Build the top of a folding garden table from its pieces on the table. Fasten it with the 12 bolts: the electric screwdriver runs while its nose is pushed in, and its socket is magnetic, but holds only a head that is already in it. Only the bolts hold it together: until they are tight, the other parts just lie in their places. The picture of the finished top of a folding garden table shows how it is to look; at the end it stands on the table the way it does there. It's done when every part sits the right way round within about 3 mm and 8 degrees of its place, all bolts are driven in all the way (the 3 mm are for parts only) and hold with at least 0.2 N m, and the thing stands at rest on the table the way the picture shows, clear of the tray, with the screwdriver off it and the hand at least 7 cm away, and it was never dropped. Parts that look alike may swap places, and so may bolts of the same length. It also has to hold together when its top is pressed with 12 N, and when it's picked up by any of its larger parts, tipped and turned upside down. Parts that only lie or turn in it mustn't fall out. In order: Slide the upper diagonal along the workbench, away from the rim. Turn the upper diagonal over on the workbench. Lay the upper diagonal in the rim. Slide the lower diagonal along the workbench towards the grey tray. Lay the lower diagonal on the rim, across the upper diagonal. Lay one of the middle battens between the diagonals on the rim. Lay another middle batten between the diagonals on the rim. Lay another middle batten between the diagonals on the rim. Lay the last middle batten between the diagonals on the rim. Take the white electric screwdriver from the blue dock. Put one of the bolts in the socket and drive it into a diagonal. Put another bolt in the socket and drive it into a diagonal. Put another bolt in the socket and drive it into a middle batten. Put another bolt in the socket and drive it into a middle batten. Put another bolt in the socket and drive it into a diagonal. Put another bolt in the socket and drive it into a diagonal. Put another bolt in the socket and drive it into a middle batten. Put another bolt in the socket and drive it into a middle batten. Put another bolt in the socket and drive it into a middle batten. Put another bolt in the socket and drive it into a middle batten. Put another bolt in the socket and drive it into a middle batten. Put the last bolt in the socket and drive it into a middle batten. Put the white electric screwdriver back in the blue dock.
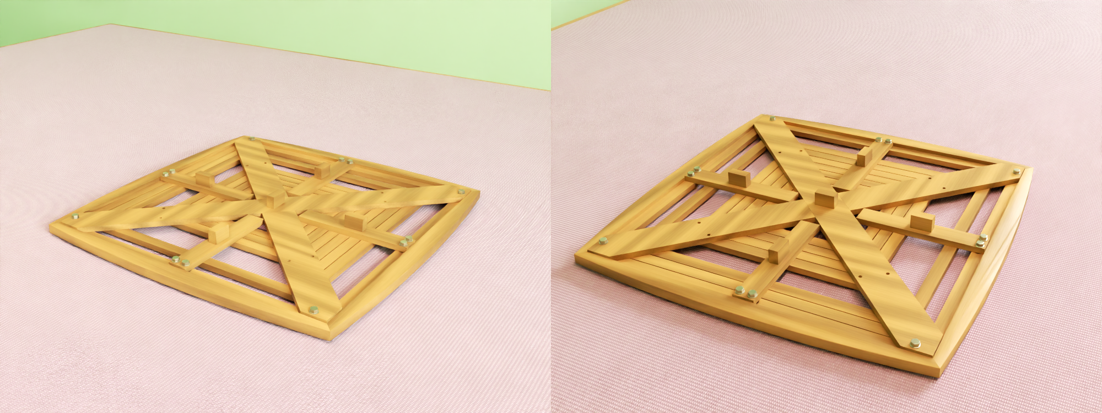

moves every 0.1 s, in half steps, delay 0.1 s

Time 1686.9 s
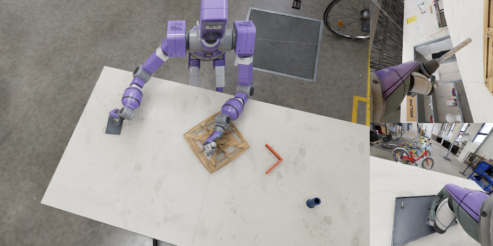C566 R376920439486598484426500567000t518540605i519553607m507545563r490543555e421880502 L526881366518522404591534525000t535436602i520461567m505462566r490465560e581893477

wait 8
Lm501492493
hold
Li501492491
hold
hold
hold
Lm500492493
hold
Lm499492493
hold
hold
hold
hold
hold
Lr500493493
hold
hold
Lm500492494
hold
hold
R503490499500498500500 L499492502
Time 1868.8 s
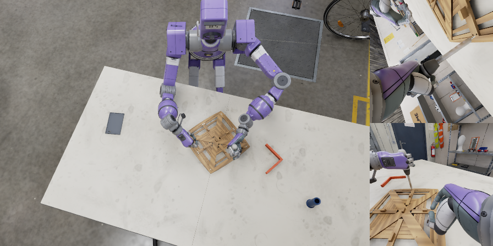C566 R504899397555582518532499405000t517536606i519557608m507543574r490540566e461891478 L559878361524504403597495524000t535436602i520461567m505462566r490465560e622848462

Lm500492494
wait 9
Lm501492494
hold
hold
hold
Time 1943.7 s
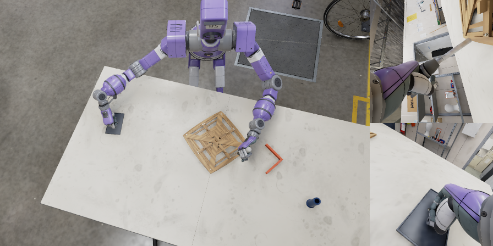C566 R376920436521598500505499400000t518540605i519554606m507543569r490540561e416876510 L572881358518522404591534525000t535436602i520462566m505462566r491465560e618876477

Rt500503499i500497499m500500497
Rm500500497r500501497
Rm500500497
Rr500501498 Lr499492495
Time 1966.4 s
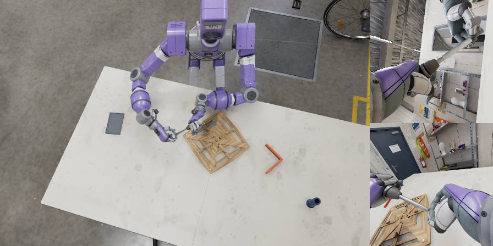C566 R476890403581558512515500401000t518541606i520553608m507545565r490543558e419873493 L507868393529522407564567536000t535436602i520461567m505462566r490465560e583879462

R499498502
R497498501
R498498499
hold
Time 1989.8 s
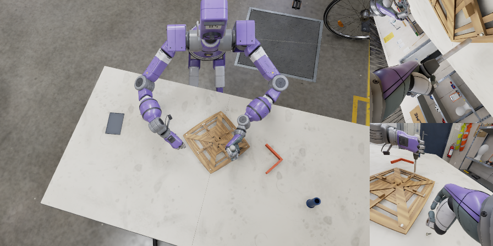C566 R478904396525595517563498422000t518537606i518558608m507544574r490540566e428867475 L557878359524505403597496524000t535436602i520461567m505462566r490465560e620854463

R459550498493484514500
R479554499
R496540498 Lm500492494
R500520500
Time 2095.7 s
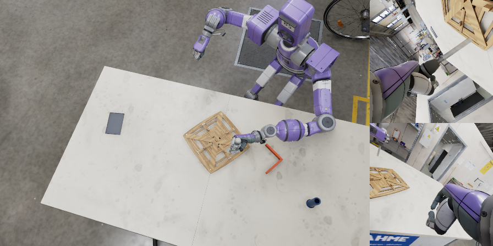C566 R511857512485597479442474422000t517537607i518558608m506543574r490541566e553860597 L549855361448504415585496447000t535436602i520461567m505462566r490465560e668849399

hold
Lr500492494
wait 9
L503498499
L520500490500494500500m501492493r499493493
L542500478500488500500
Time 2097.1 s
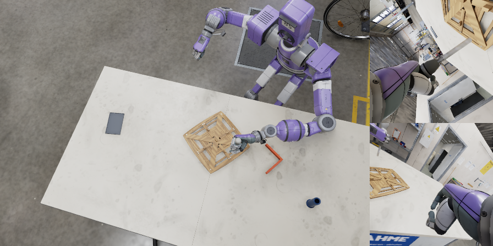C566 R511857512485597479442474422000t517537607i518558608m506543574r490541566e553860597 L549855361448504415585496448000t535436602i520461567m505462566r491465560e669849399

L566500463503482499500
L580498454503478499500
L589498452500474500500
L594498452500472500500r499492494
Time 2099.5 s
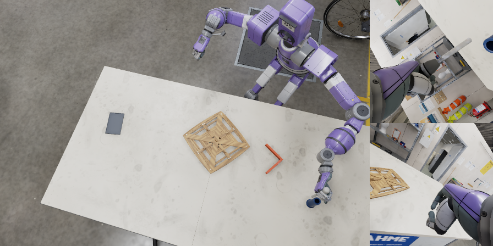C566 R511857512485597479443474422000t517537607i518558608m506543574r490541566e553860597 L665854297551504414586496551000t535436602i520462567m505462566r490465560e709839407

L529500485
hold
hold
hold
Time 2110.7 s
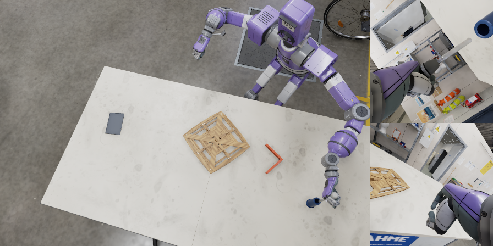C566 R511857512485597479442474422000t517537607i518558608m506543574r490541566e553860597 L671854294555504417583496555000t535436602i520461567m506463566r490465560e708839407

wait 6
Lm501492493
hold
Li501492491r500492494
hold
L499502502
L500514504
L500530509m499492494
L499542506
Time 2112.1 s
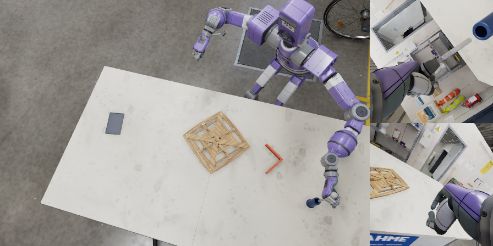C566 R511857512485597479442474422000t517537607i518558608m506543574r490541566e553860597 L671857295555504417583496555000t535436602i520461567m506463566r491465560e709840408

L499550502
L497554501
L499554502502498501500
L499554502
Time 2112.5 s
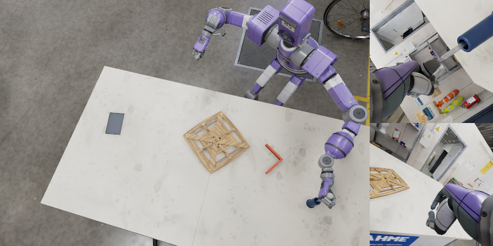C566 R511857512485597479442474422000t517537607i518558608m506543574r490541566e553860597 L670868296556504417583496555000t535436602i520461567m505462566r491465560e707844407

L502554501
L500552500
L501542498m500492494
L500524500e493504497
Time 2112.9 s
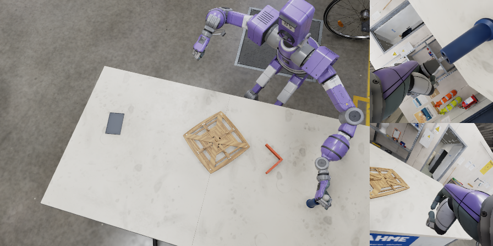C566 R511857512485597479442474422000t517537607i518558608m506543574r490541566e553860597 L670879296556505417583496556000t535436602i520461567m505462566r491465560e704849407

hold
hold
Lr499493494
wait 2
L500500500
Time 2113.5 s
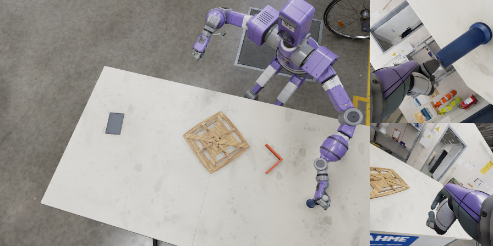C566 R511857512485597479442474422000t517537607i518558608m506543574r490541566e553860597 L670880296556505417583495556000t535436602i520461567m505462566r490465560e704848407

L500504500
L500508500
L500508500
L500508500
L500510500
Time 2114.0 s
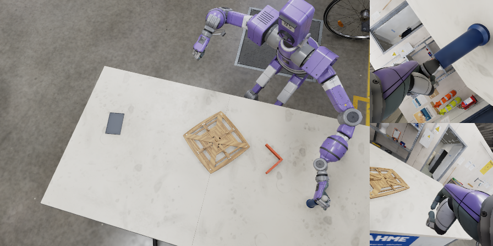C566 R511857512485597479442474422000t517537607i518558608m506543574r490541566e553860597 L671881296556505417583496556000t535436602i520461567m505462566r490465560e703849407

L502512501
L502512501
L500512500
L500510500
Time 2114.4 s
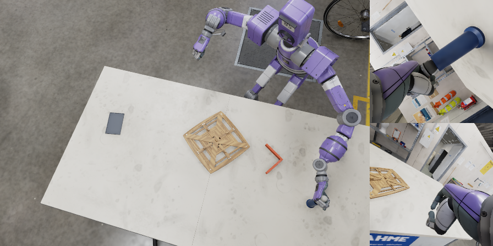C566 R511857512485597479442474422000t517537607i518558608m506543574r490541566e553860597 L671884296556505417583496556000t535436602i520462567m505462566r490465560e703850407

L498498499
hold
hold
L500498500
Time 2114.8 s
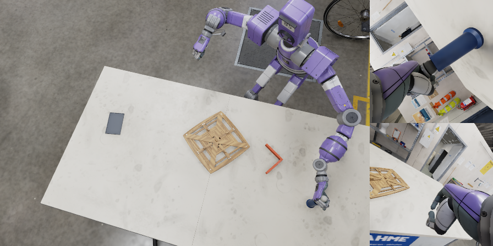C566 R511857512485597479443474422000t517537607i518558608m506543574r490541566e553860597 L671884296556505417583495555000t535436602i520462567m505462566r490465560e703850407

hold
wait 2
Li500497498m500499499r500499499
Lt499504504i500502507m500500502r500499500
Lt499519516i500499533m500499518r500501511
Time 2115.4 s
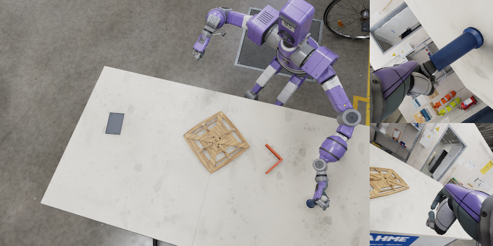C566 R511857512485597479442474422000t517537607i518558608m506543574r490541566e553860597 L671884296555505417583495555000t535436602i520462568m505463567r490466561e703850407

L501500498500500500500t491549524i502473555m499474548r499490540
Lt485563517i504439550m499444554r496455558
Lt483552506i503440526m499435537r499435547
Lt488533497i499457502r499443521
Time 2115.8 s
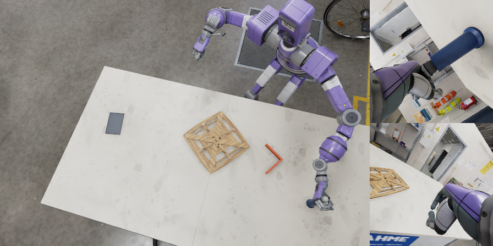C566 R511857512485597479442474422000t517537607i518558608m506543574r490541566e553860597 L671884296555505417583495555023t528478626i522438623m505442614r489457602e703850407

Lt493515497m500483500
Lt497507498i498492498m500492499r499486498
Lr499491498
Lm500496500
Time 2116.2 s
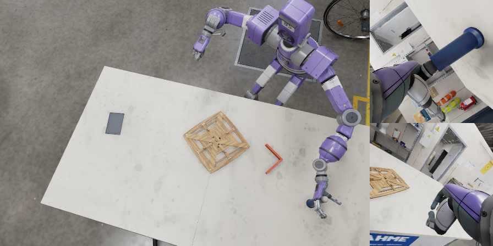C566 R511857512485597479442474422000t517537607i518558608m506543574r490541566e553860597 L671884296555505417583495555096t516511623i521395624m504397625r488400623e703850407

Lt500501500
L499500502r500499500
L492500512
L483500523
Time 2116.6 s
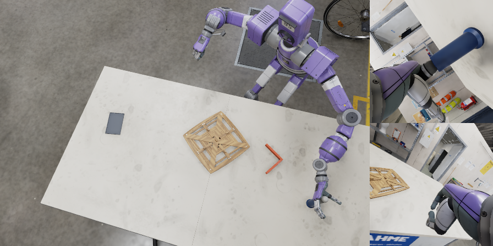C566 R511857512485597479442474422000t517537607i518558608m506543574r490541566e553860597 L671884296556505417583495555096t515512623i521394624m504393625r487393621e703850407

L471498537
L466496548
L462496557
L456498565
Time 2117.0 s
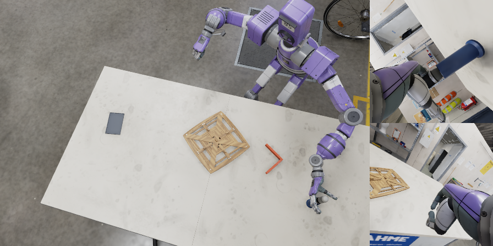C566 R511857512485597479442474422000t517537607i518558608m506543574r490541566e553860597 L666883303555505417583495555096t516512623i521394624m504393625r487393622e705849408

L457498568
L457498566
L464498556
L470498544
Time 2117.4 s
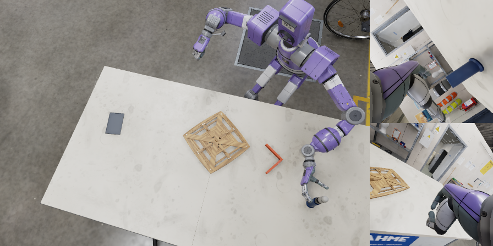C566 R511857512485597479442474422000t517537607i518558608m506543574r490541566e553860597 L656883318555505417583495555096t516512623i521394624m504393625r487393622e707848409

L485498522
L494500508
hold
hold
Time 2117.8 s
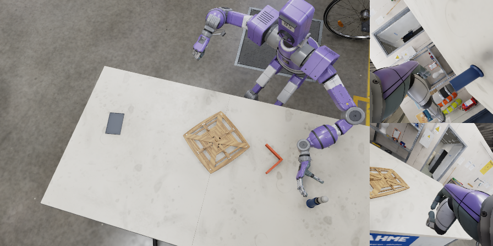C566 R511857512485597479442474422000t517537607i518558608m506543574r490541566e553860597 L653882323556505417583495555096t516512623i521394624m504393625r487393622e707849409

hold
hold
hold
hold
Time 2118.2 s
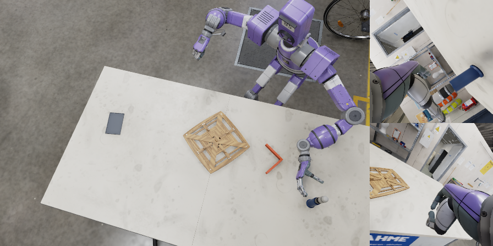C566 R511857512485597479442474422000t517537607i518558608m506543574r490541566e553860597 L653882323556505417583495555096t516512623i521394624m504393625r487393622e707849409

hold
hold
hold
hold
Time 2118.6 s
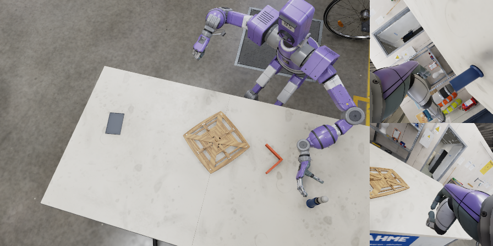C566 R511857512485597479442474422000t517537607i518558608m506543574r490541566e553860597 L653882323556505417583495555096t516512623i521394624m504393625r487393622e707849409

done
